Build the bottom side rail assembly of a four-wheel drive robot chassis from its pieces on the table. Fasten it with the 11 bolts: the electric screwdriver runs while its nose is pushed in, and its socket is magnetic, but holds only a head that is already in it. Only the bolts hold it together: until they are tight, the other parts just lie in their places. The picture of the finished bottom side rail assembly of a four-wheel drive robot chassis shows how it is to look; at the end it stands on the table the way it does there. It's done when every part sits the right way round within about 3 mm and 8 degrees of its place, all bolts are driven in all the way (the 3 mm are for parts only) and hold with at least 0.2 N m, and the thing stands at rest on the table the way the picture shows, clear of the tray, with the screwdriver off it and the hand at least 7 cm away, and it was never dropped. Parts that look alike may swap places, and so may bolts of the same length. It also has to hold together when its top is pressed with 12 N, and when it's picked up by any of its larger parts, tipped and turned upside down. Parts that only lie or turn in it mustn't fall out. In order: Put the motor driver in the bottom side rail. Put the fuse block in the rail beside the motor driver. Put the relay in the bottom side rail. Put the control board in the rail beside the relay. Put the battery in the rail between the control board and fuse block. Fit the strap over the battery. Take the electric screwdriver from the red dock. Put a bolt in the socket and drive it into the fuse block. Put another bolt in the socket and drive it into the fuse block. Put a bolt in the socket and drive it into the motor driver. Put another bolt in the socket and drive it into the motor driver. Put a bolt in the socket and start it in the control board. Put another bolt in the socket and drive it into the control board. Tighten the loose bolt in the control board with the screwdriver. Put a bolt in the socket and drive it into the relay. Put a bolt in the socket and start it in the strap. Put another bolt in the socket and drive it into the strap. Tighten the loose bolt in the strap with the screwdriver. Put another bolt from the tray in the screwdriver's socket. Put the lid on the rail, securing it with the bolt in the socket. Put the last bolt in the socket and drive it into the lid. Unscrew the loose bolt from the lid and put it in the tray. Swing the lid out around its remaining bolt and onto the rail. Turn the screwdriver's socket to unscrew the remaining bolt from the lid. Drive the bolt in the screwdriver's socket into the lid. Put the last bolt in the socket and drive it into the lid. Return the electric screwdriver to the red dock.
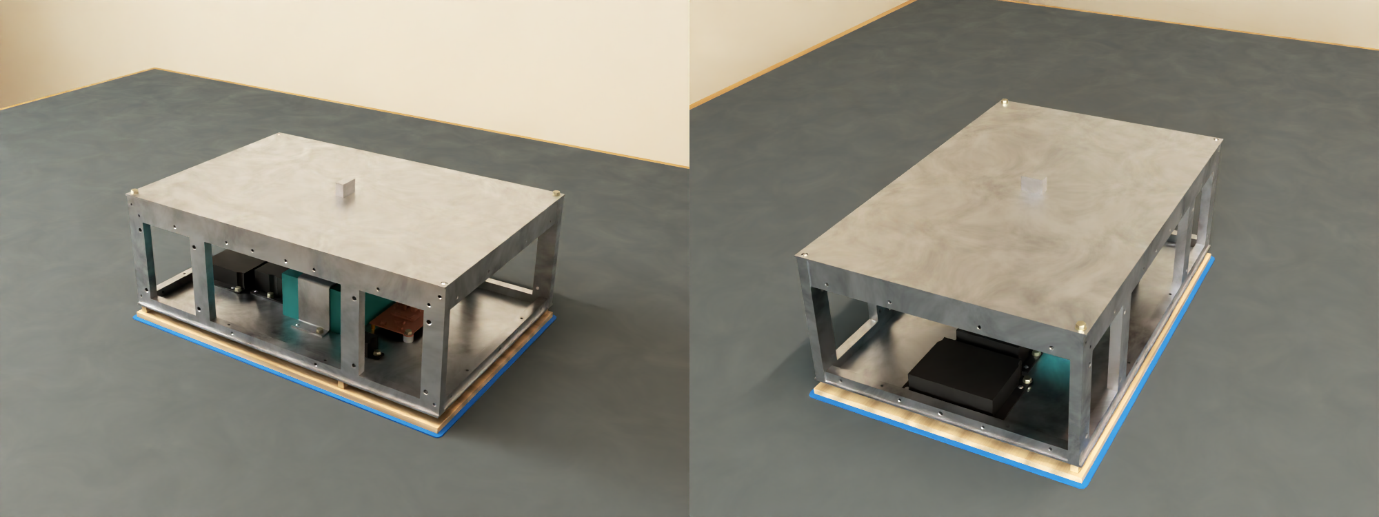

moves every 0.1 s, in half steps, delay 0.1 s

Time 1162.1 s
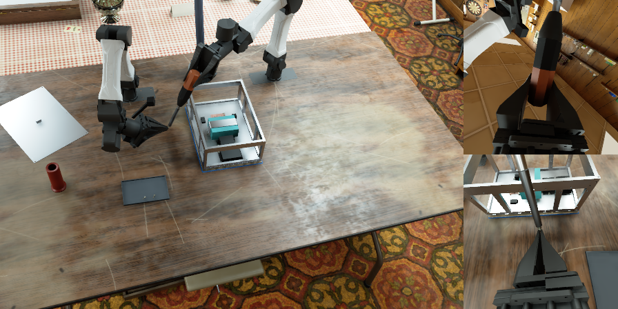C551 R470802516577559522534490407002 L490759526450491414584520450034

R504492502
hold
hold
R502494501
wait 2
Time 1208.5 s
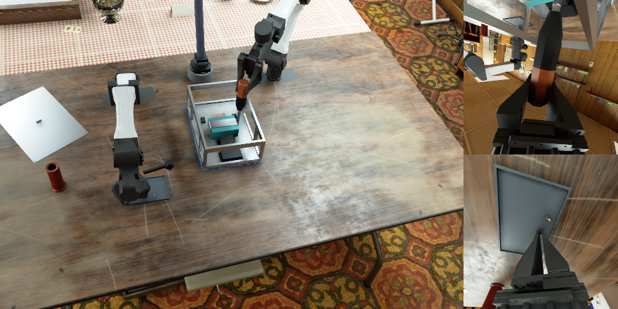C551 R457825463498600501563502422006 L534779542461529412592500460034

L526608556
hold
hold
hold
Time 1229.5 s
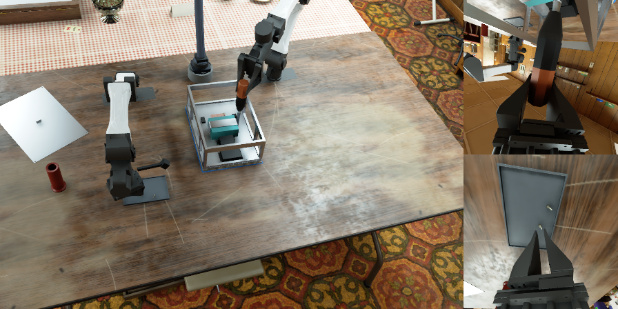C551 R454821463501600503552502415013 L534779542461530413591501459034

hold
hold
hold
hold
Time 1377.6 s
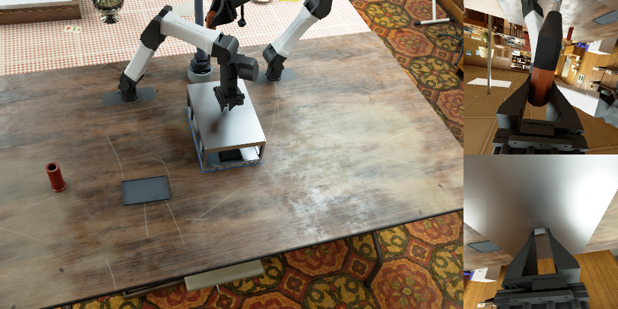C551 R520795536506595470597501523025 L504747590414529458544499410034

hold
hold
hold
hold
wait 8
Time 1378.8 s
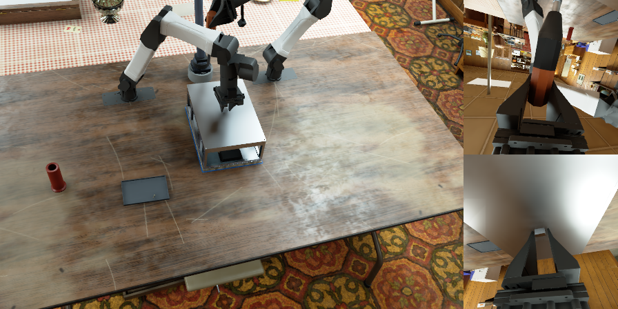C551 R520795536506595470597501523025 L504747590414529458544499410034

hold
hold
hold
hold
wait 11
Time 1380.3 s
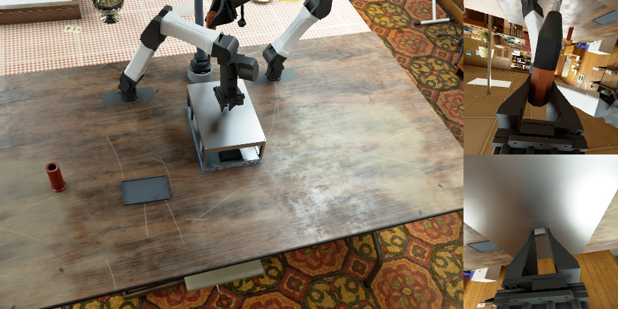C551 R520795536506595470597501523025 L504747590414529458544499410034

hold
hold
hold
hold
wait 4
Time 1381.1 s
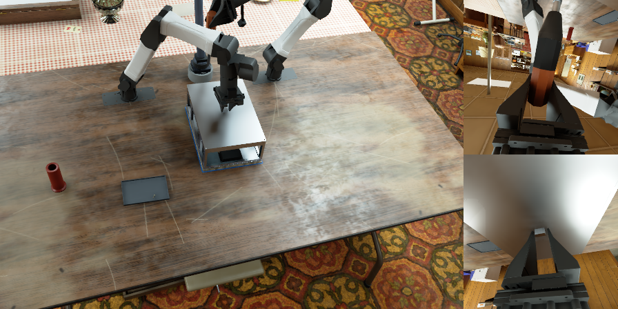C551 R520795536506595470597501523025 L504747590414529458544499410034

hold
hold
hold
hold
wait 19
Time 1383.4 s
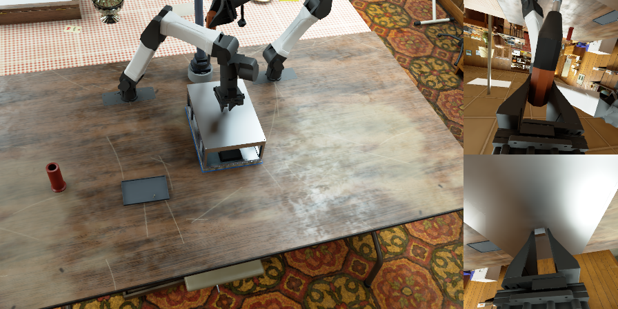C551 R520795536506595470597501523025 L504747590414529458544499410034

hold
hold
hold
hold
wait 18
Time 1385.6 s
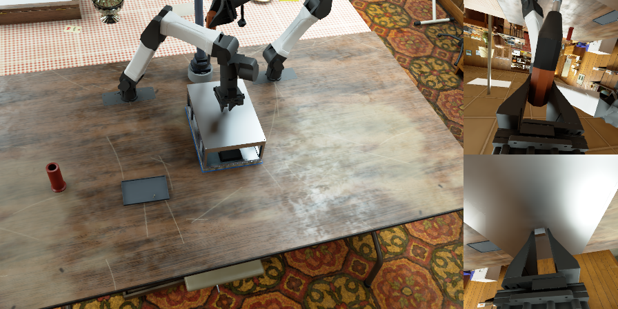C551 R520795536506595470597501523025 L504747590414529458544499410034

hold
hold
hold
hold
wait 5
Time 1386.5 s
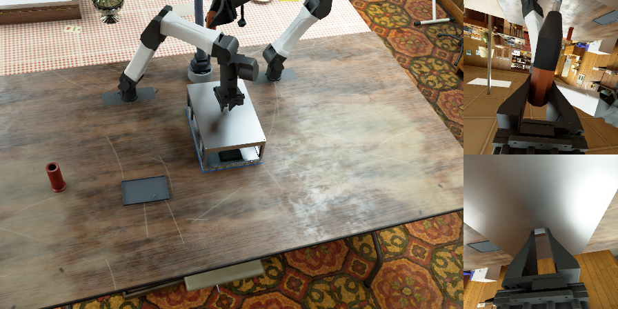C551 R520795536506595470597501523025 L504747590414529458544499410034

hold
hold
hold
hold
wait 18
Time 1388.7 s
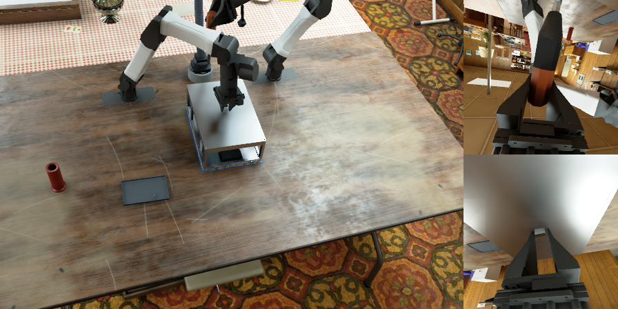C551 R520795536506595470597501523025 L504747590414529458544499410034

hold
hold
hold
hold
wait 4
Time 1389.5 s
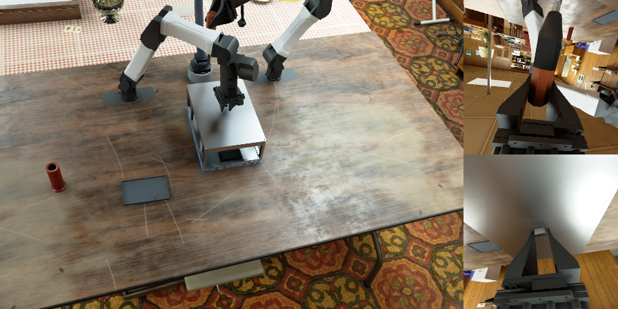C551 R520795536506595470597501523025 L504747590414529458544499410034

hold
hold
hold
hold
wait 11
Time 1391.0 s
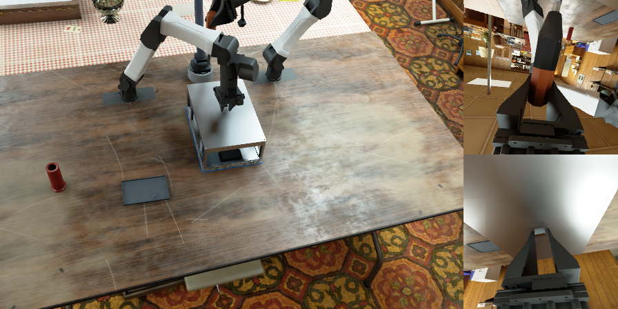C551 R520795536506595470597501523025 L504747590414529458544499410034

hold
hold
hold
hold
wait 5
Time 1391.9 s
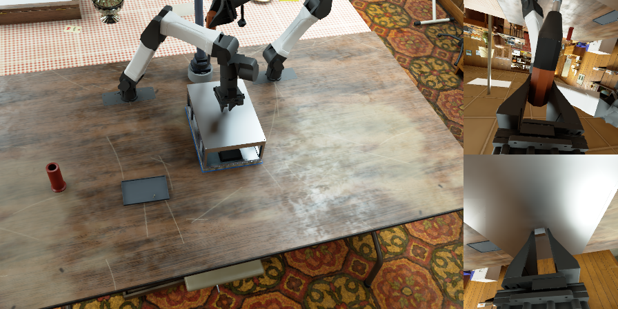C551 R520795536506595470597501523025 L504747590414529458544499410034

hold
hold
hold
hold
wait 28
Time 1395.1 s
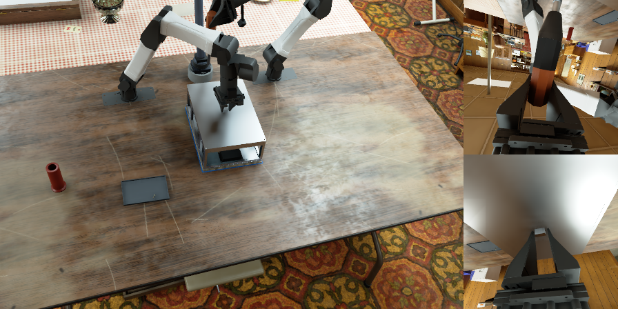C551 R520795536506595470597501523025 L504747590414529458544499410034

hold
hold
hold
hold
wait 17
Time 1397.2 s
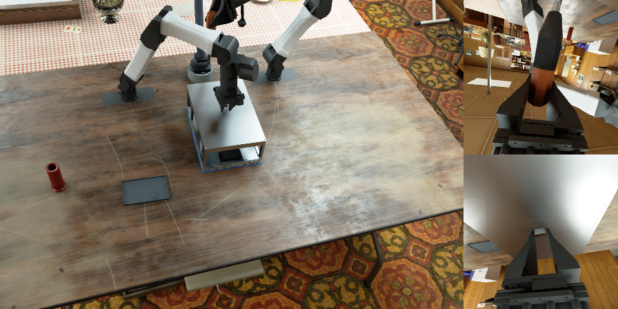C551 R520795536506595470597501523025 L504747590414529458544499410034

hold
hold
hold
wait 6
R501496503
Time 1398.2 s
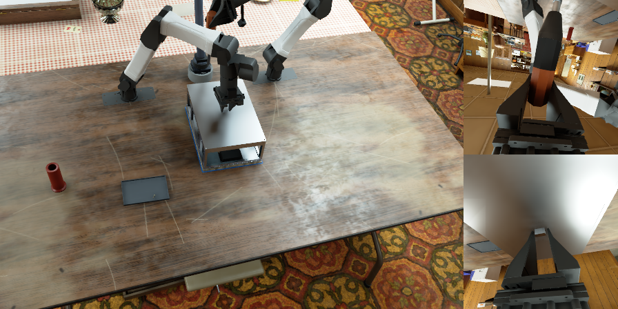C551 R520795536506595470597501523025 L504747590414529458544499410034

R501490503 L487466494
R502484501 L483464485494498513500
R501480498 L473460473494496513500
R497480492501504498500 L458456454494492513500
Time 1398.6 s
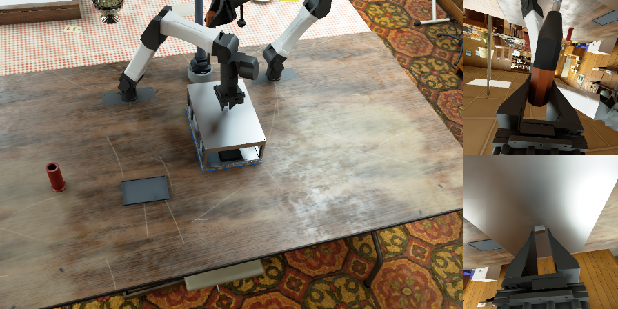C551 R520793536506595470597501523025 L503747589415530457545499411034

R495480484499508497500 L444456438493488514500
R488484462497514496500 L434454422493486514500
R478486442494520495500 L431454414493484514500
R464488421490526493500 L437458417492484516500
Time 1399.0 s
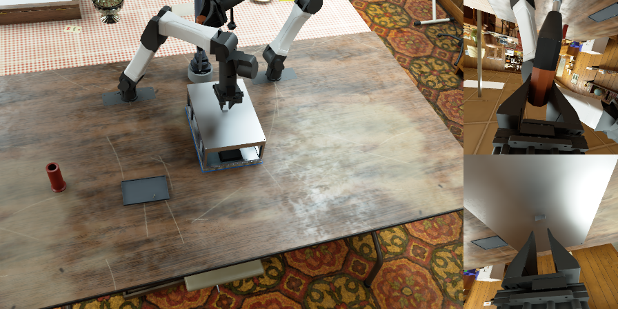C551 R519790531506595469598499518025 L494746578418531451551499414034

R452488409488532492500 L447466428492488516500
R442494401487536491500 L462472447493492514500
R439502404489538490497 L478476464
R433510406494540490508 L487478478
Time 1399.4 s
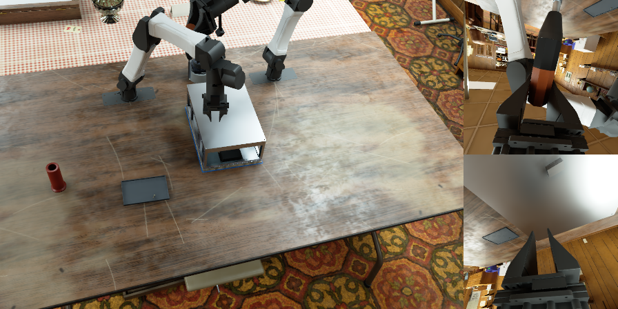C551 R509788514504592461600494496025 L487746567422530445557499418034

R432518412500540491497 L490476484
R434530417506540492500
R438540424512540490497 L490468493
R439548426516540490500
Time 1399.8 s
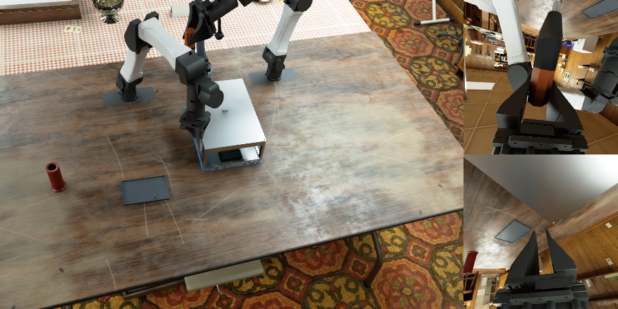C551 R496792497499592461595488470016 L487748565422531445558500418034

R439546431519538489497
R441546435519536489500
R444548438521536490500
R443552440522536491500
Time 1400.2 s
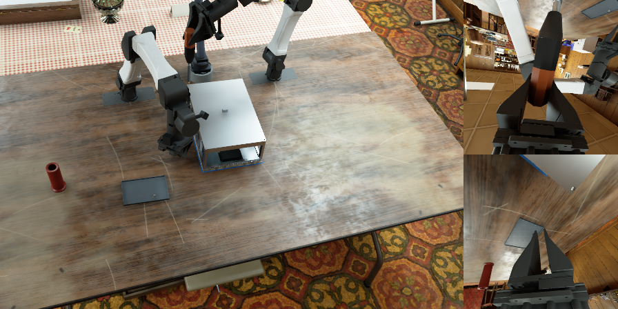C551 R485800484497596473584487447013 L487748565422531445558500418034

R442558442524536492500
R439564443524534492500
R439568447525532495500
R444564456523528498500
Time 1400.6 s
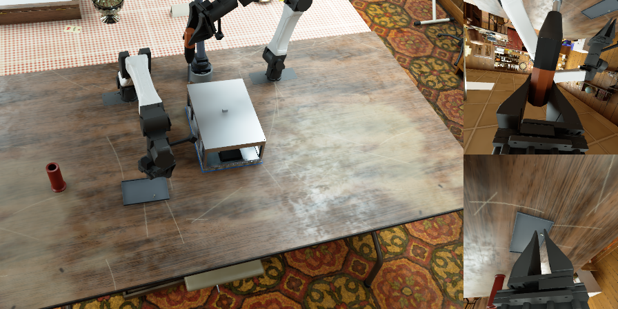C551 R474811472498599488569493428013 L487748565422531445558500418034

R451556464521524499500
R464542473516518499500
R478530482511512501500
R489516490
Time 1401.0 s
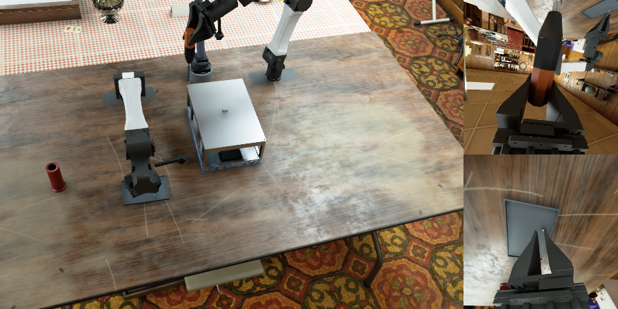C551 R465821466498600501558502418013 L487748565422531445558500418034

hold
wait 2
R500502500
hold
hold
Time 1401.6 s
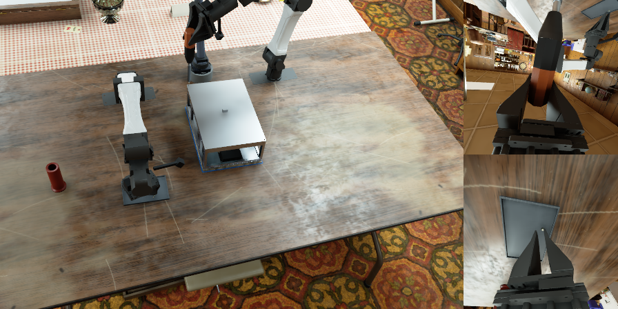C551 R464822465498600502557503418013 L487748565422531445558500418034

hold
hold
hold
hold
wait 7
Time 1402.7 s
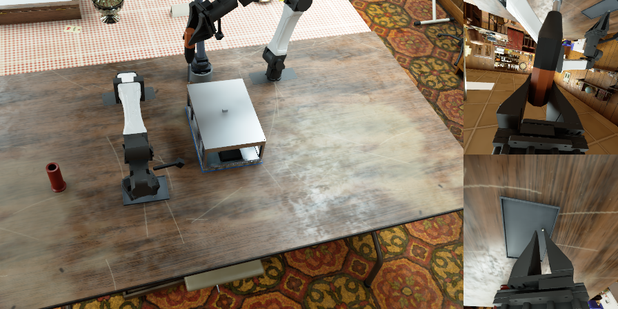C551 R464822465498600502557503418013 L487748565422531445558500418034

hold
hold
hold
hold
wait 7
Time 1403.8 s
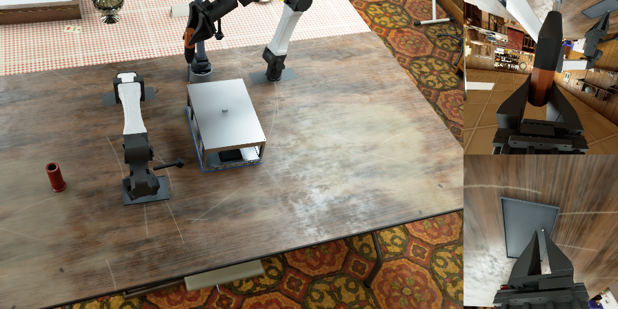C551 R464822465498600502557503418013 L487748565422531445558500418034

hold
hold
hold
hold
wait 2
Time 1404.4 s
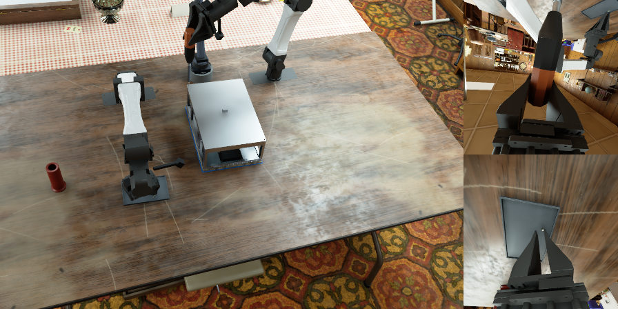C551 R464822465498600502557503418013 L487748565422531445558500418034

hold
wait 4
R501502498501500498500
R504504497499498497500 L490466493
R508508497500496496500 L489468490
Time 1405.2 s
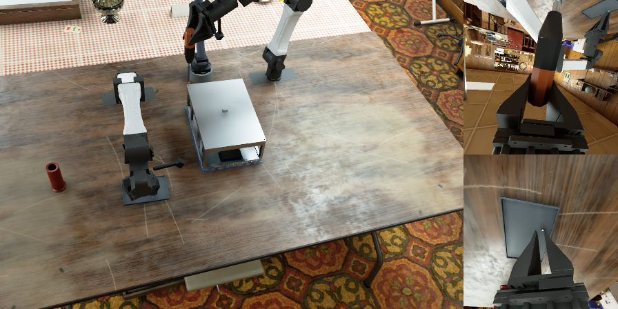C551 R465822465499600502557503418013 L487748565422531445558500418034

R502512496 L489470490
R501514498 L489470490
R501510498500498500500
hold
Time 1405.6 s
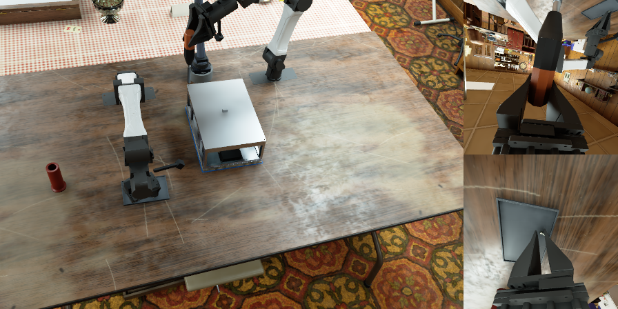C551 R465825465500600503558502419013 L487750565422531445558500418034

hold
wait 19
L490466493
hold
L489466495
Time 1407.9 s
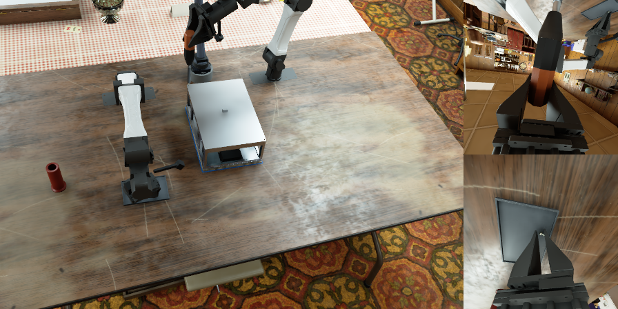C551 R465825464500600502558502419013 L487750565422531445558500418034

L489466495
L490468493
L490468493
L489470495
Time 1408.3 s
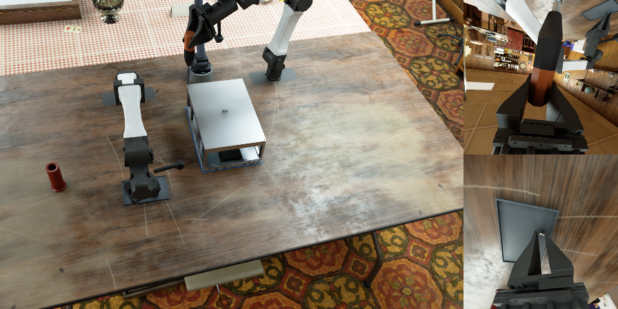C551 R465825464500600502558502419013 L487751565422530445558500418034

L491470495
L492470494
L491468495491500513500
hold
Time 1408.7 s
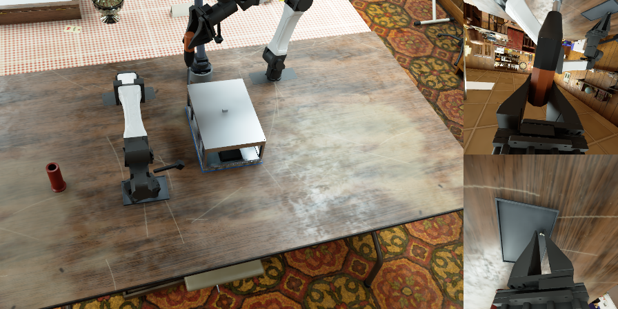C551 R465825464500600502558502419013 L486752564422530445558500418034

L492466494
hold
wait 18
R500500500500500500497
R500500500500500500508 L492468494492500512500
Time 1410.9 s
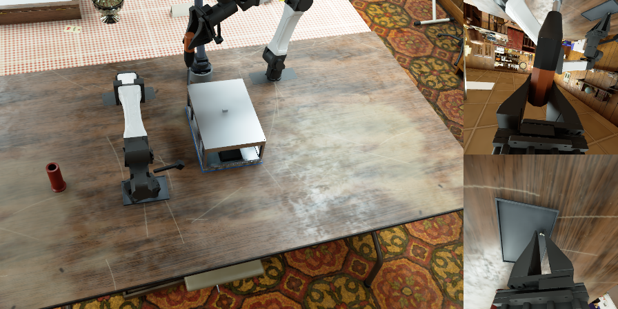C551 R465825464500600502558502419013 L487752565422530445558500418034

R500502500500500500497 L493476496493500510500
R500502500500500500497 L497498501496500503500
R499500502500500500497 L504526504504500493500
L514558512513502482500
